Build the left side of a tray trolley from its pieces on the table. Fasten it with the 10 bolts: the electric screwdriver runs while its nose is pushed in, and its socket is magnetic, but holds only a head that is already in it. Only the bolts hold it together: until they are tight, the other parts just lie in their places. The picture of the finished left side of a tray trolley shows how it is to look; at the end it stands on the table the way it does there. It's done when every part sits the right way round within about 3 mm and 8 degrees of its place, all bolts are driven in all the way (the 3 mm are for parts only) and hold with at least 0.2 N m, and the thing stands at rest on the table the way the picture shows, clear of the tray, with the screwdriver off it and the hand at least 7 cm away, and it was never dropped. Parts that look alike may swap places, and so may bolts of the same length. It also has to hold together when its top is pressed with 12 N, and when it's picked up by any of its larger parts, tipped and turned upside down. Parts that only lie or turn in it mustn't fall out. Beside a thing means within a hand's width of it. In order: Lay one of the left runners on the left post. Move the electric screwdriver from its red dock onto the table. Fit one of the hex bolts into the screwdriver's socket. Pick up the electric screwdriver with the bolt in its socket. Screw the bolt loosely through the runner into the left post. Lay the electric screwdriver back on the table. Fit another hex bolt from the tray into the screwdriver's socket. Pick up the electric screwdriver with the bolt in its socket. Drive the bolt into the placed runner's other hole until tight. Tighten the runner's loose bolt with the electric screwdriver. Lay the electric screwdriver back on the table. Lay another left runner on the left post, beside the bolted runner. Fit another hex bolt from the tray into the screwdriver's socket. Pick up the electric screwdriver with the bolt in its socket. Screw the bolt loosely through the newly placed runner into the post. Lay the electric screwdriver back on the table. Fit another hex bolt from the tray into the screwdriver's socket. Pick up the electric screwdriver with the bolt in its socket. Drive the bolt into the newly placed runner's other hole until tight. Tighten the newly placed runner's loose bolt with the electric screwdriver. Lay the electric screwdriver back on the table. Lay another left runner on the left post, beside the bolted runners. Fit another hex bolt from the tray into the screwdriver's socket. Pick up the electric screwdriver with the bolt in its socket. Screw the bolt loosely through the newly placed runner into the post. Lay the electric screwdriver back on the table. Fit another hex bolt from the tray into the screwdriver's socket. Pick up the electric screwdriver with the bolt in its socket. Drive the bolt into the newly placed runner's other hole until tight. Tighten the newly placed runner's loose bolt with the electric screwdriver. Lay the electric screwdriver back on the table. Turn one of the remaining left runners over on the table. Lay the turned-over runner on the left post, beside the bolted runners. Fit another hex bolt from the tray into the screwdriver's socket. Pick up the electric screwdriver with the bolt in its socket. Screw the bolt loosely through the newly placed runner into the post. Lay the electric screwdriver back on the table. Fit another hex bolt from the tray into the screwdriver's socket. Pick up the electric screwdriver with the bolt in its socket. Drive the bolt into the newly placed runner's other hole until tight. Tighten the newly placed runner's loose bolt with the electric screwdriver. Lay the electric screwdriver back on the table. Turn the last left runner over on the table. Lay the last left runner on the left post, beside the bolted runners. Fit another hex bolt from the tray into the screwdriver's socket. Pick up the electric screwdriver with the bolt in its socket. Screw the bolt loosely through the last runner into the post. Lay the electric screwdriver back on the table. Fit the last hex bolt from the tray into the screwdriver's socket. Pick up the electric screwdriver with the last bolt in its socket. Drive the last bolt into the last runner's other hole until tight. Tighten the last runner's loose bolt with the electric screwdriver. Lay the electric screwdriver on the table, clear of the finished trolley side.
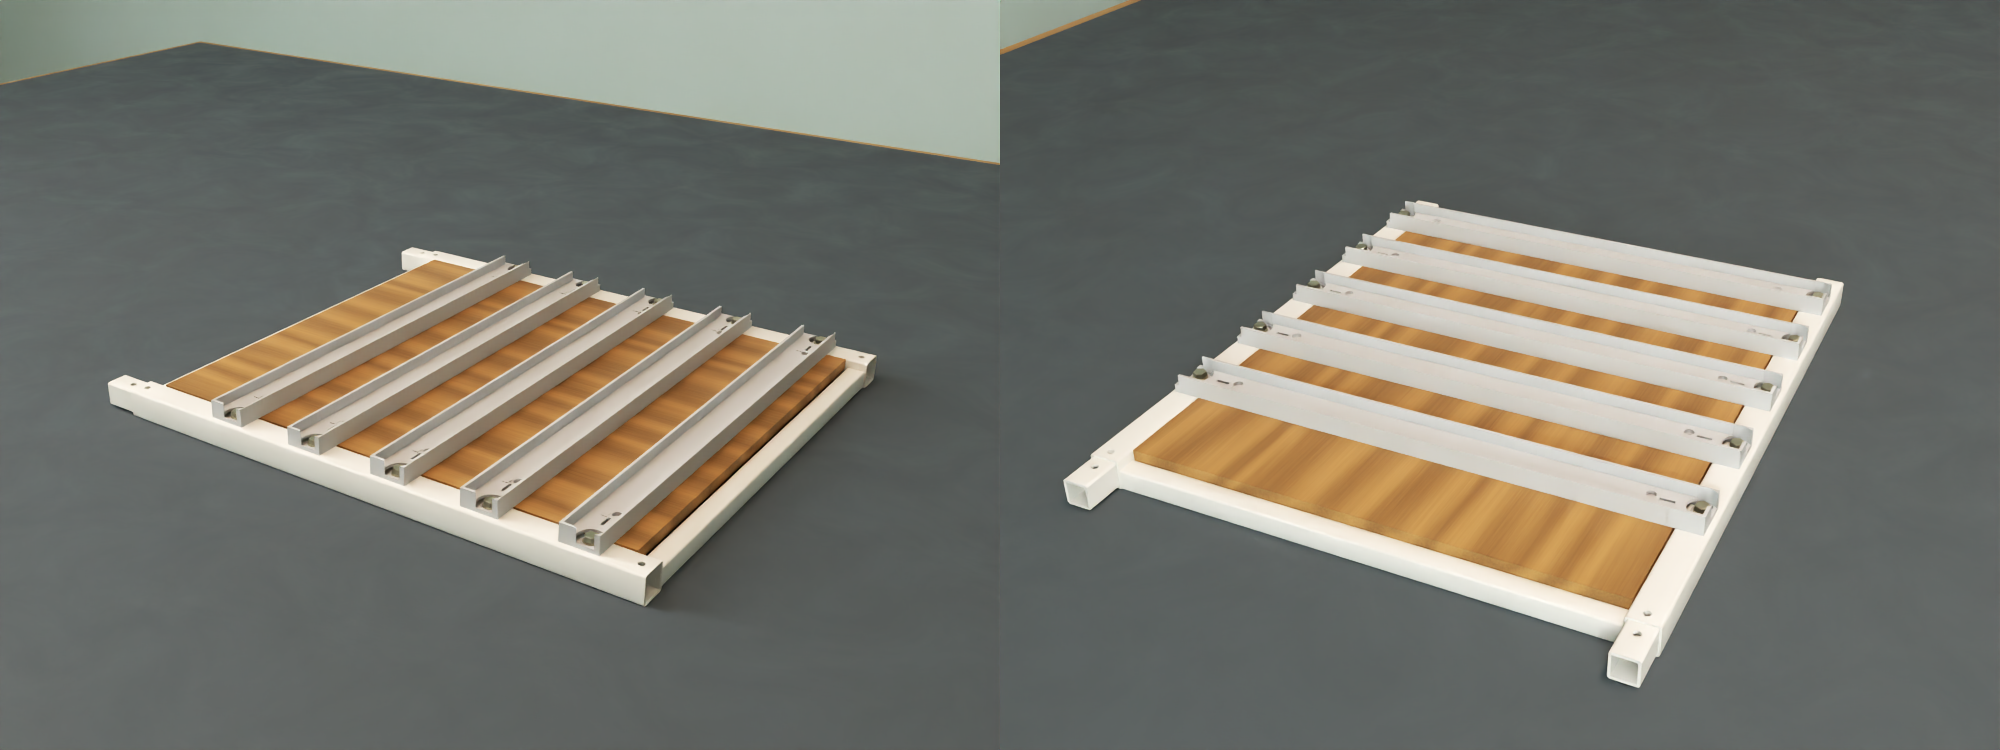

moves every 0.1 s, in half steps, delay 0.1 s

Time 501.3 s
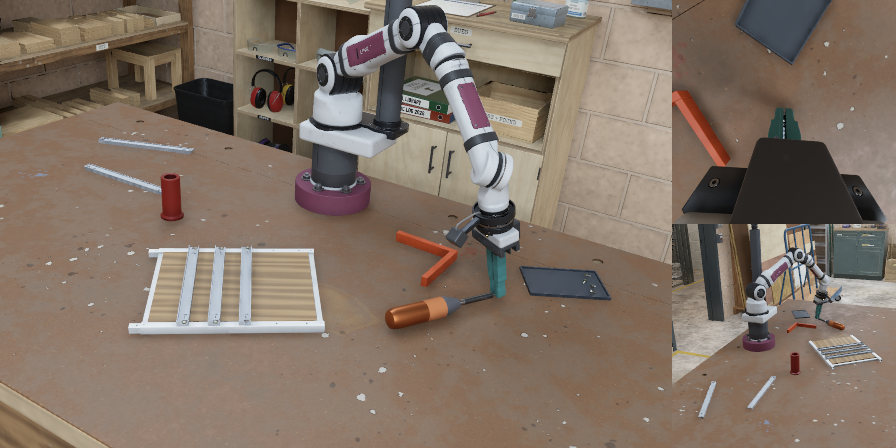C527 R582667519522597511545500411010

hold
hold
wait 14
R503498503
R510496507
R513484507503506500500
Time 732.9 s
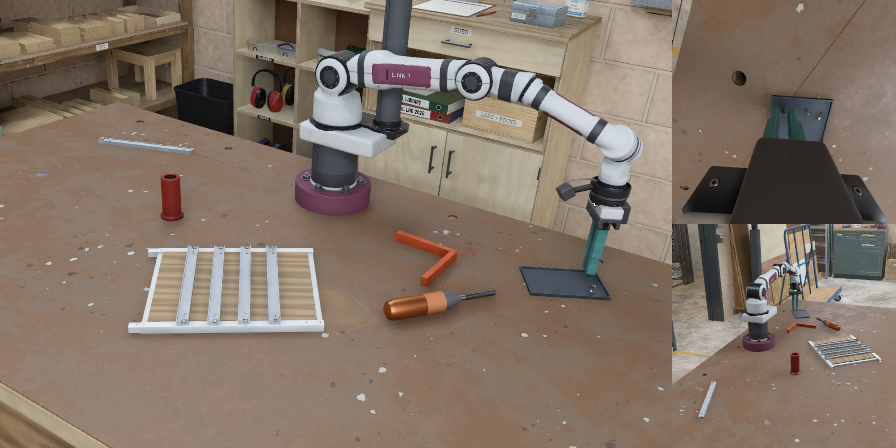C527 R630668544501600501496501400011

R497512500
R500510500
R501508499
R501504499
R500502500
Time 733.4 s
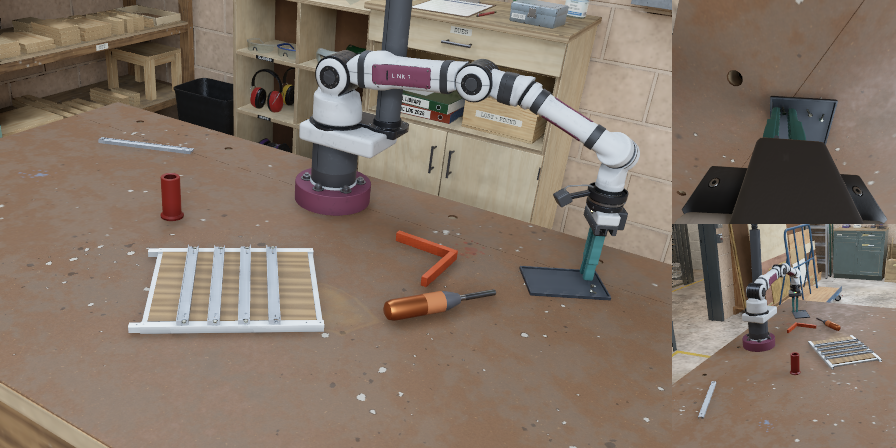C527 R630670544501600501496501400011

R500502500
hold
hold
R500500500500500500489
hold
hold
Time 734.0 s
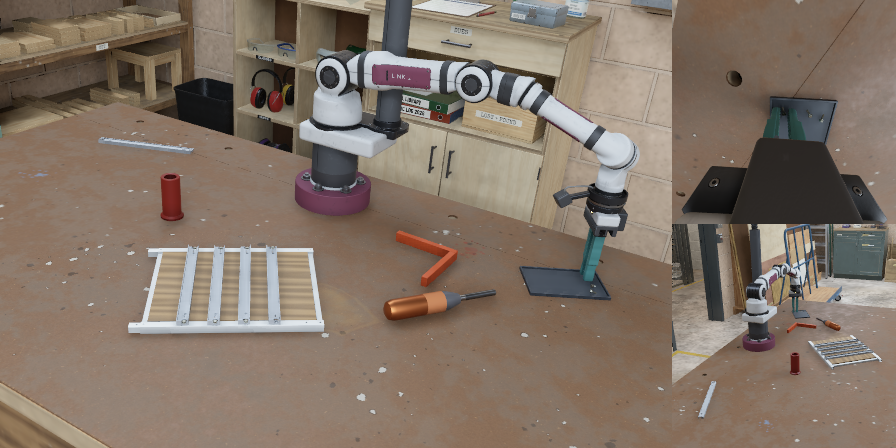C527 R630670544501600501496501400007

hold
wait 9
R499498499
R497496497
R494496495
R490498490
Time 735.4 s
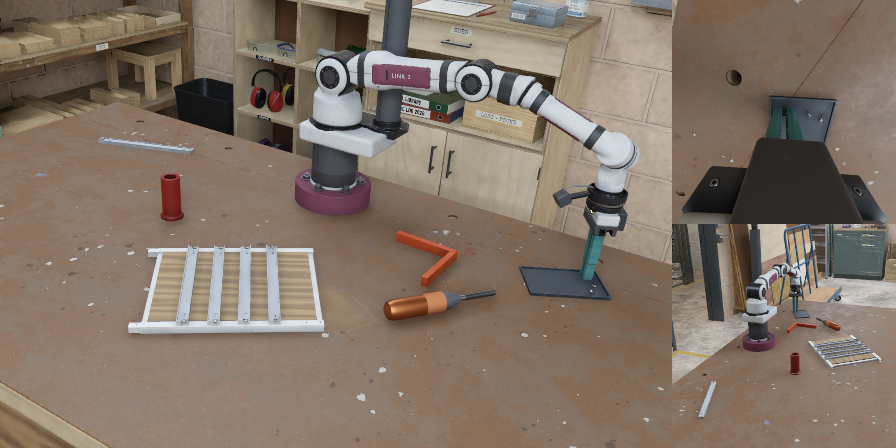C527 R629670543501600501496501400006

R490502493
hold
R500502500
R500502500500500500515
R500502500500500500506
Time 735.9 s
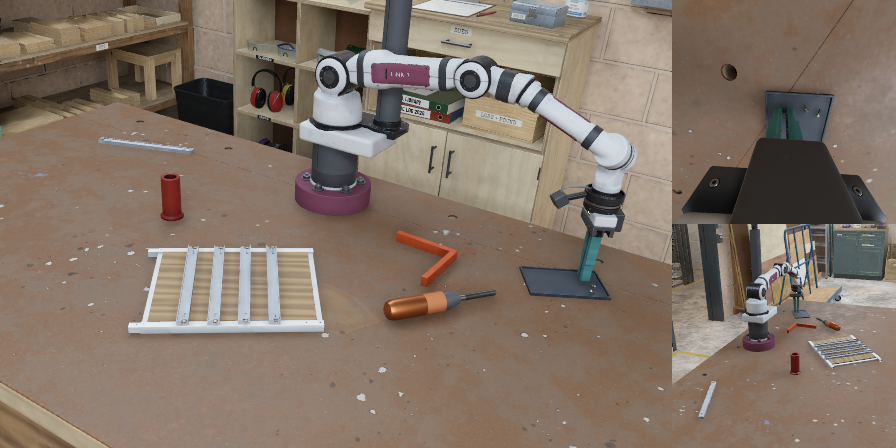C527 R628670542501600501496501400006

R500500500
hold
hold
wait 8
R503500500500496500500
R504500501500490500500
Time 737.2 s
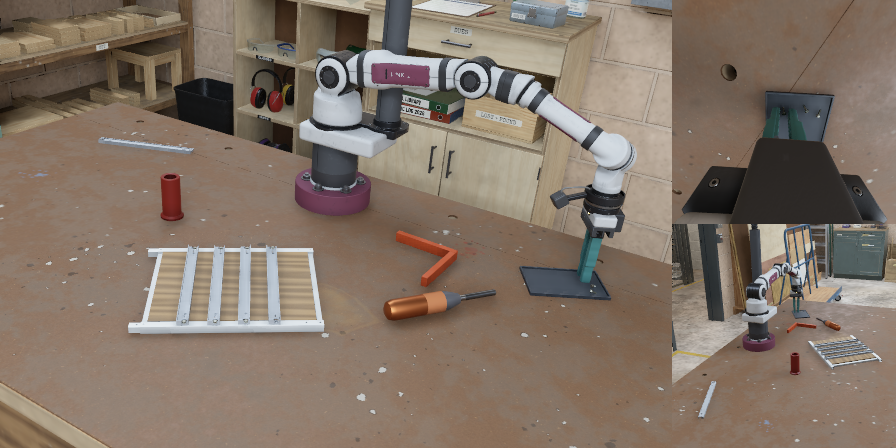C527 R628670542501600501496501400012

R509500503500484500500
R511500502500480500500
R511500502500482500500
R510500501500484500500
R507500501500488500500
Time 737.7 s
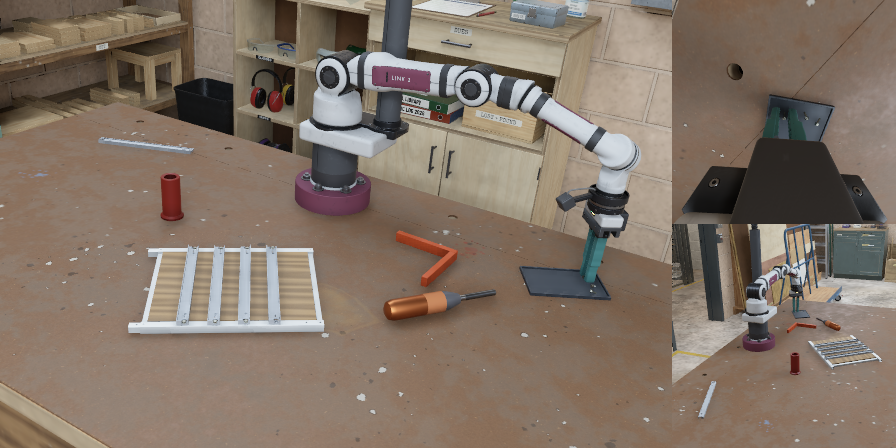C527 R630670543501600501511501401012

R506500500500492500500
hold
R501500499500498500500
R500500500499498499488
hold
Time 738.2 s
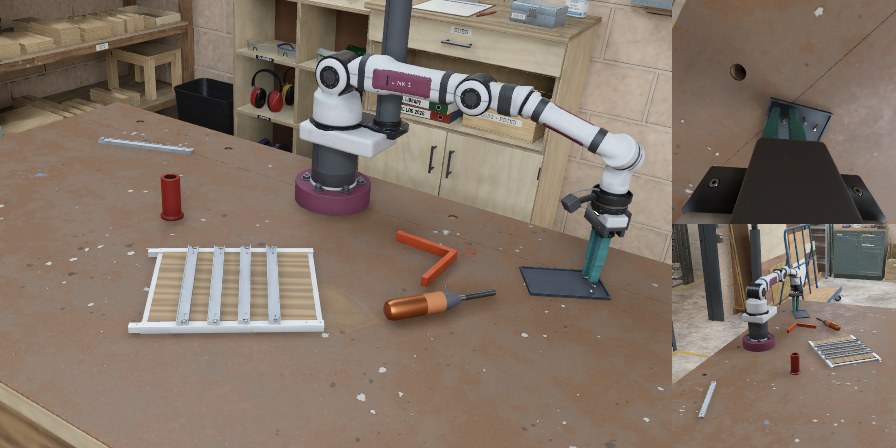C527 R631670543500600501517501401012

hold
hold
hold
hold
hold
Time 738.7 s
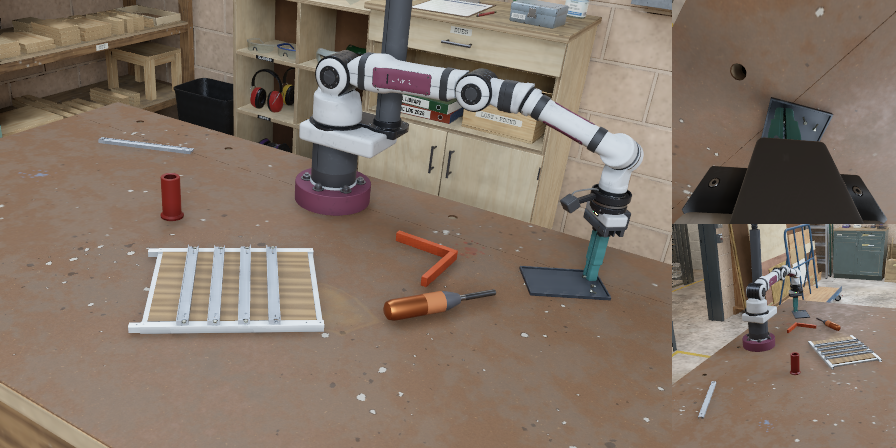C527 R631670543501600500517500401002

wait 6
R501494499
R501484499
R493478496
R480476492501498501500
R467482486501496501500
R454488479499494501500
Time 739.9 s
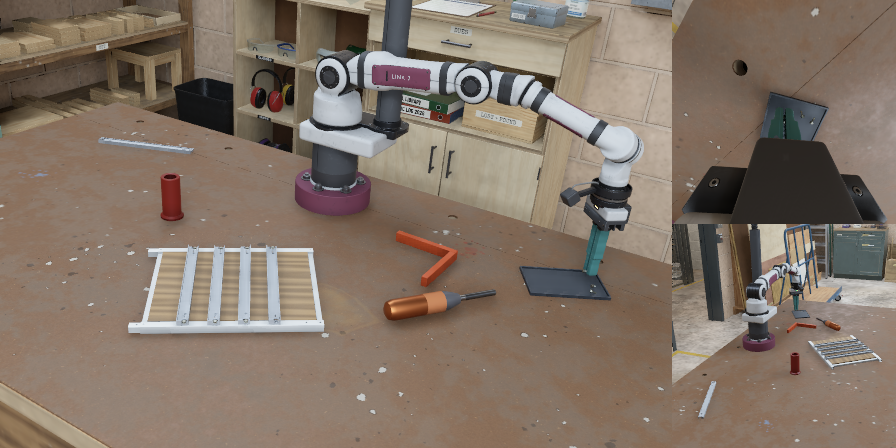C527 R629666541501600501518501402002

R441492475499492501500
R431492471500492503500
R425492466501490501500
R419490463501488501500
R417488463500488503500
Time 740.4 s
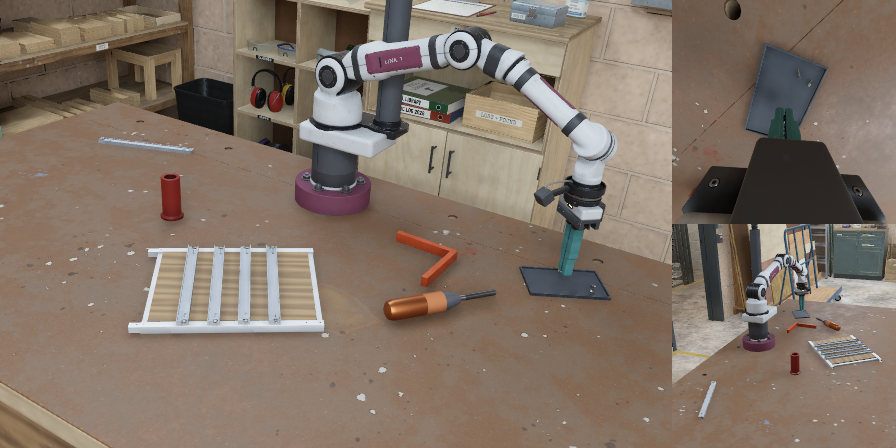C527 R611663533501600501525500403002

R415486462500488503500
R418486462500488503500
R427488464500490503500
R441494472500492503500
R455502478500494503500
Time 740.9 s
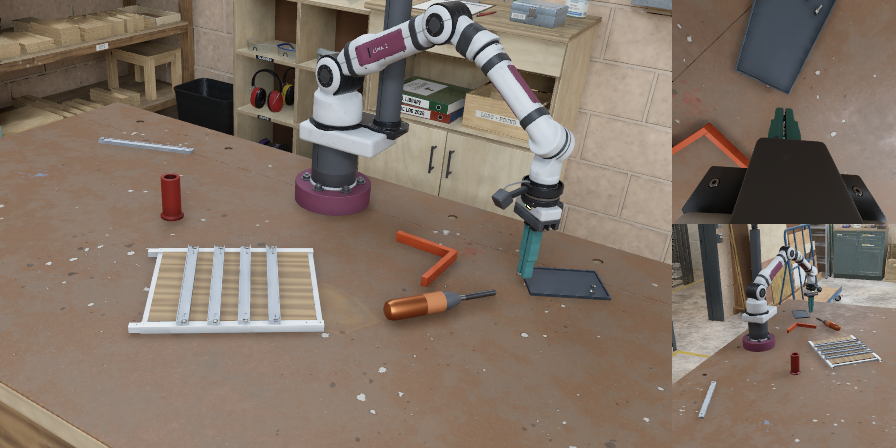C527 R590660524501600501535500406002

R474510487
R490514496
hold
R499504499
hold
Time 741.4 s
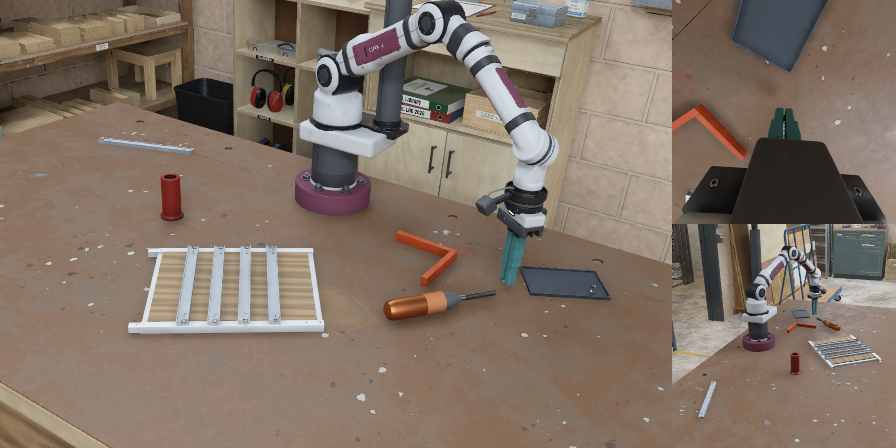C527 R586662522500600501537501407002

hold
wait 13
R500504500
R499508499
R497514497
R496516496
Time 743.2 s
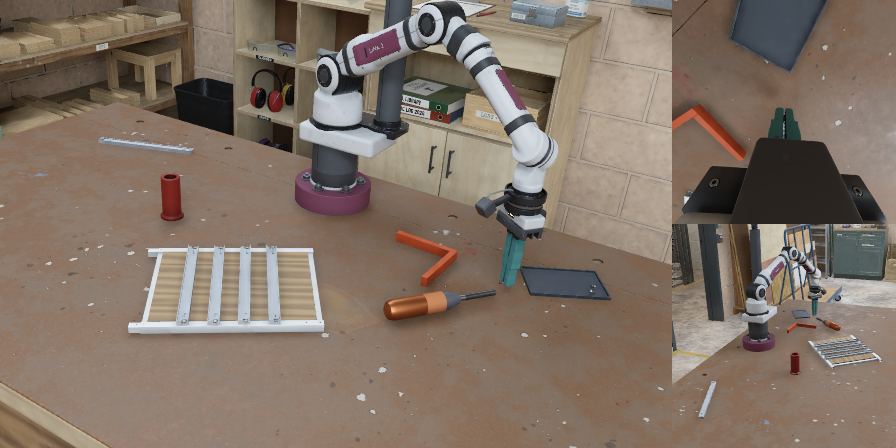C527 R585664521500600501537501407002

R497516497499500499500
R499514499
R496508499
R493504496
R493502496
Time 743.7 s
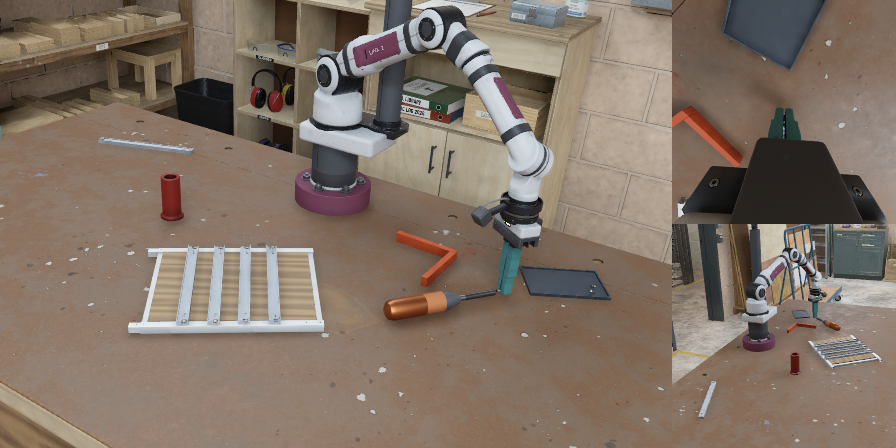C527 R584667521500600500537500407002

R496502499
R496502499
R496502499
R496504499
hold
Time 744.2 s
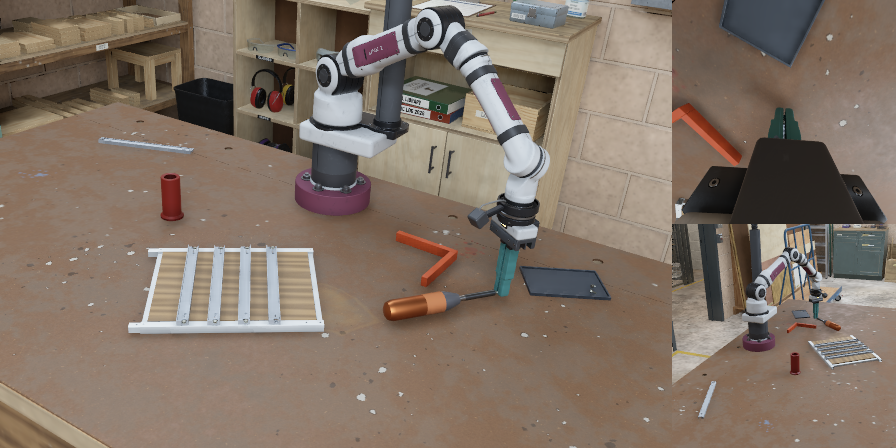C527 R583667520501600500537500407002

R496502499504500493500
R497498500511500480500
R497496500512500473500
R497494500512500470500
R496496499508500480500
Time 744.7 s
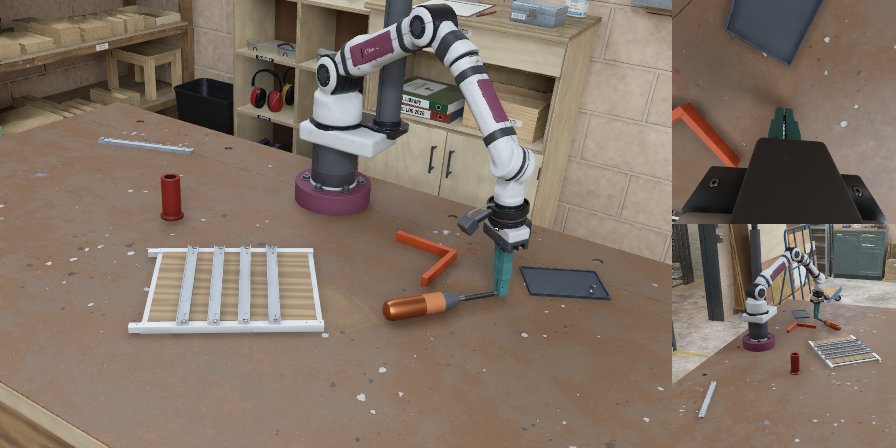C527 R583667520516598507537500407002

R496498499503500491500
hold
hold
hold
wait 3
R500500497
